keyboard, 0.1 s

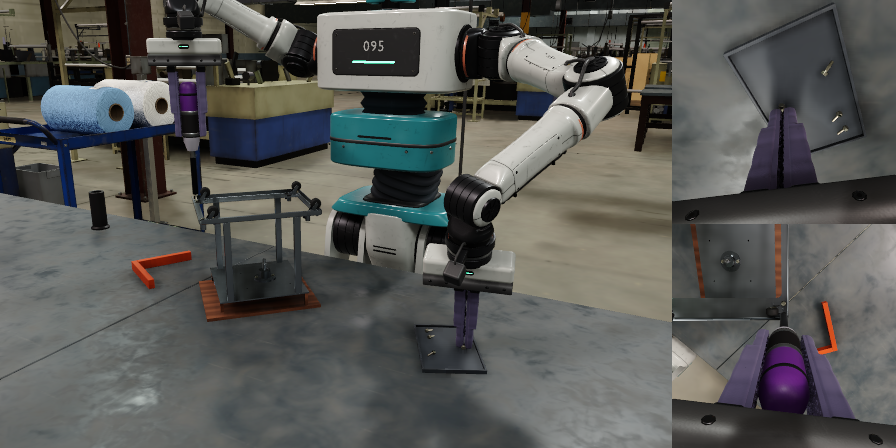R -276 140 1096, 0 100 0, -99 0 -15, 32. L 209 441 834, 8 96 28, -95 -1 30, 2. Base. Camera 459, 0 29 96, 100 0 0

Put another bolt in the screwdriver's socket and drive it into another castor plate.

R> f1 x10 L> x2
